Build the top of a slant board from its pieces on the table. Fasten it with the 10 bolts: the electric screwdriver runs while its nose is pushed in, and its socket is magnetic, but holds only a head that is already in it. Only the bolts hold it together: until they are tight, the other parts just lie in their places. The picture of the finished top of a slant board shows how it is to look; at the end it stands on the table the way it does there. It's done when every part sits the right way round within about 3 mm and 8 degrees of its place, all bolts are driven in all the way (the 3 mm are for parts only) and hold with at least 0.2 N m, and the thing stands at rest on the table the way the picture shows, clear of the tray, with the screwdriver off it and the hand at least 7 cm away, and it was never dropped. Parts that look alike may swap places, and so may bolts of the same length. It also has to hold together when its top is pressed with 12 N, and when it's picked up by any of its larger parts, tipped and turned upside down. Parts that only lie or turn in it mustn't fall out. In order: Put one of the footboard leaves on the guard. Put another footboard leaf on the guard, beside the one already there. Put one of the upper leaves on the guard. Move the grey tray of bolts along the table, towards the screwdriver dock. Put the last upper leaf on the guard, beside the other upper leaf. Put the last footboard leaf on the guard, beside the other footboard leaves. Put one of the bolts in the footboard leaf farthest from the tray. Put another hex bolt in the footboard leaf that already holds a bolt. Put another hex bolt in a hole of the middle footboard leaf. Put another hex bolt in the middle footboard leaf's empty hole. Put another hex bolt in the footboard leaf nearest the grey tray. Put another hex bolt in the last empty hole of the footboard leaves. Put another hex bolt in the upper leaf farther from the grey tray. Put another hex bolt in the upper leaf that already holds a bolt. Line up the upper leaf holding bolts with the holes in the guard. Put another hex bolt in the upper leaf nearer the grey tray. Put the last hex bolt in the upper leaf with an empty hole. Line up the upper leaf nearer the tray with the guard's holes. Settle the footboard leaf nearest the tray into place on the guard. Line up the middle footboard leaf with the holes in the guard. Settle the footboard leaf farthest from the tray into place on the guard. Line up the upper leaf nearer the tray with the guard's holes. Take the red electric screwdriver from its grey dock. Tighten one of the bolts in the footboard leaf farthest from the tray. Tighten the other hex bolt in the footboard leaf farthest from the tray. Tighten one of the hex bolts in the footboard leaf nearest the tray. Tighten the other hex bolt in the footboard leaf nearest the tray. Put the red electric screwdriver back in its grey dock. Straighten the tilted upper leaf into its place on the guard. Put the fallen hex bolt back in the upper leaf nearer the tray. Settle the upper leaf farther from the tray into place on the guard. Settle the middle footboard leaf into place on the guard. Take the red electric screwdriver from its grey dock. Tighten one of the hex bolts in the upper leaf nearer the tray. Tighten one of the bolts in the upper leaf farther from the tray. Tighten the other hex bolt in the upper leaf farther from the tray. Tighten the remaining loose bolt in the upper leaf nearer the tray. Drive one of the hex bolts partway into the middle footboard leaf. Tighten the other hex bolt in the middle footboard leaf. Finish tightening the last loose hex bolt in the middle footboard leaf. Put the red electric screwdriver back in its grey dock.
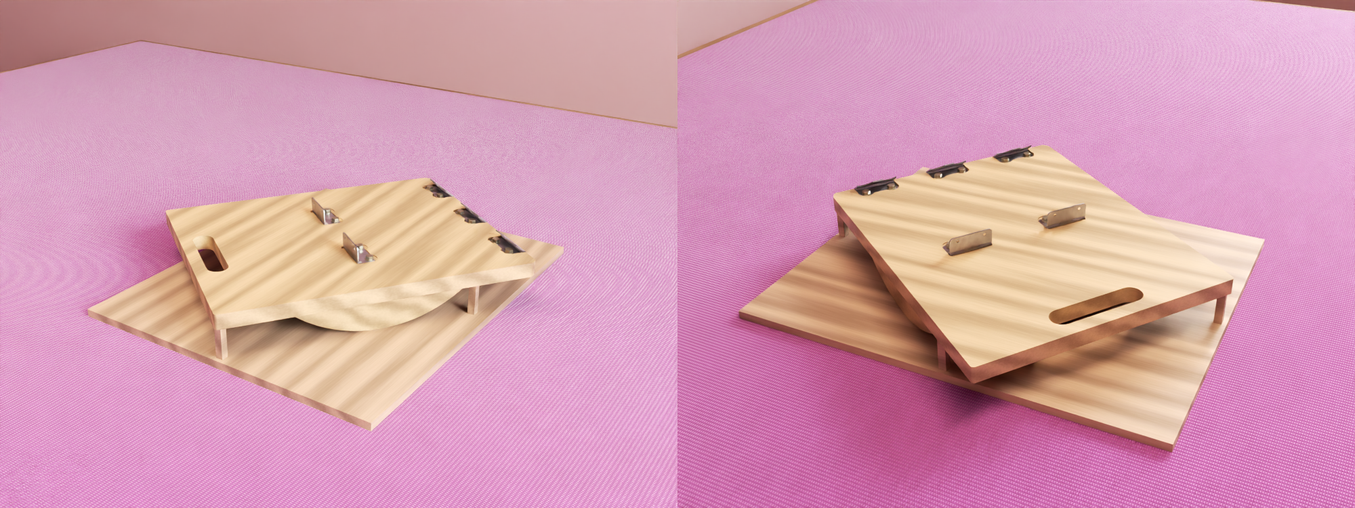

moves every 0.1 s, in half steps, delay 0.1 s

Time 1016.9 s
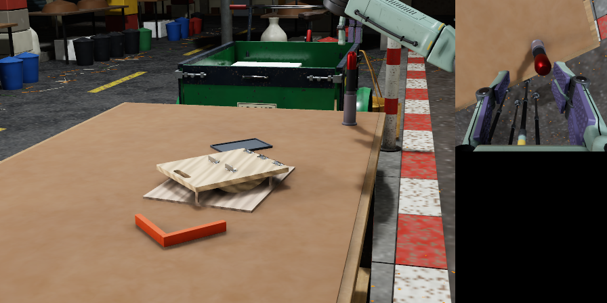C516 R590552734499600499569501572060e571516649

R507500507
R500500500501500499500
hold
hold
